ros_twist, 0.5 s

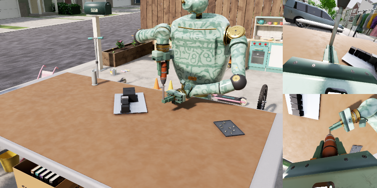R 559 -4 248, 1 2 -100, -88 48 0, 35. L 551 1 83, 97 -26 0, -26 -97 0, 1. Base. Camera 1736 634 662, -77 -51 -37, -54 84 -3

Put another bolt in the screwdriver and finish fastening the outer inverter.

right_twist: {linear: {x: 0.000, y: 0.000, z: 0.000}, angular: {x: 0.00, y: 0.00, z: 0.00}}
right_gripper: {position: 0.000}
left_twist: {linear: {x: 0.000, y: -0.002, z: 0.000}, angular: {x: 0.00, y: 0.00, z: 0.00}}
left_gripper: {position: 0.016}
cmd_vel: {linear: {x: 0.000, y: 0.000}, angular: {z: 0.000}}
